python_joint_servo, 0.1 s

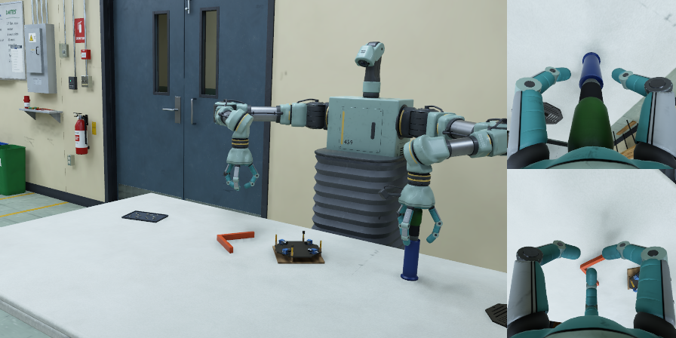R joints 90 59 -92 115 -125 107 116, 440 -301 148, -1 0 -100, 8 100 0, 36, tips 0 -26 132, 22 13 132, -23 13 132. L joints 90 57 -97 100 -122 99 -112, 490 340 120, 0 0 -100, -57 -82 0, 69, tips 0 42 145, 37 -22 146, -37 -21 146. Torso joints 333. Base. Camera 1809 721 538, -80 -57 -18, -58 81 3
right.servo_j([1.569, 1.028, -1.606, 2.001, -2.180, 1.859, 2.031])
right.gripper.move(0.036)
right.move_thumb(0.000, -0.026, 0.132)
right.move_index(0.022, 0.013, 0.132)
right.move_middle(-0.023, 0.013, 0.132)
left.servo_j([1.567, 0.999, -1.693, 1.752, -2.132, 1.735, -1.953])
left.gripper.move(0.069)
left.move_thumb(0.000, 0.042, 0.145)
left.move_index(0.037, -0.022, 0.146)
left.move_middle(-0.037, -0.021, 0.146)
torso.move(0.333)
base.move(0.000, 0.000, 0.000)

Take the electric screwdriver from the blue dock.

right.servo_j([1.569, 1.029, -1.606, 2.004, -2.182, 1.858, 2.034])
right.move_index(0.023, 0.013, 0.132)
left.servo_j([1.565, 0.996, -1.693, 1.752, -2.133, 1.733, -1.950])
left.gripper.move(0.060)
left.move_thumb(0.000, 0.037, 0.139)
left.move_index(0.033, -0.019, 0.139)
left.move_middle(-0.033, -0.019, 0.139)
